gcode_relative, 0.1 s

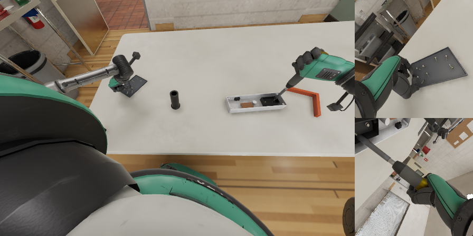R 680 -190 202, 94 34 -6, -34 94 -8, 0, tips 35 62 104, 20 36 71, 6 35 70, -9 30 66, -22 29 64. L 394 498 26, 3 1 -100, 1 -100 -1, 2, tips 17 -35 106, 18 -59 108, 7 -43 74, -10 -40 66, -22 -39 60. Base. Head 26 54. Camera 125 32 502, 41 25 -88, 43 -90 -6

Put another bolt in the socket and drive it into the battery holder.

T2 G91 G1 X-1.8 Y0.6 Z-1.2 A0.0 B0.5 C0.1 S1.9
